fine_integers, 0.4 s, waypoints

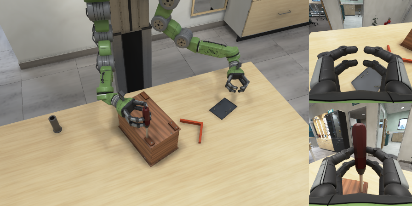R 699 -163 1098, 86 50 8, 50 -87 -3, 23, tips 18 -20 145, 18 19 145, -18 19 145, -18 -20 145. L 566 420 920, 91 -33 -26, -35 -94 0, 12, tips 18 14 131, 18 -14 131, -18 -14 131, -18 14 131. Base. Camera 1341 -361 1988, -61 23 -76, 34 94 0
69851,-16277,109759,-18349,-4635,-19821,2264,1795,-1999,14527,1842,1865,14539,-1842,1899,14544,-1842,-1962,14517,56602,42037,92049,22960,-4119,17693,1190,1842,1388,13072,1842,-1402,13053,-1842,-1381,13060,-1842,1364,13068,0,0,0

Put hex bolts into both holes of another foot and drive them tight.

69838,-16247,109025,-18444,-4630,-19723,774,1853,194,13572,1942,-1528,12737,-1742,-1584,12664,-1842,1435,12724,56658,42029,92019,22959,-4139,17718,1175,1842,1385,13077,1842,-1384,13035,-1842,-1391,13053,-1842,1375,13061,5,-1,0
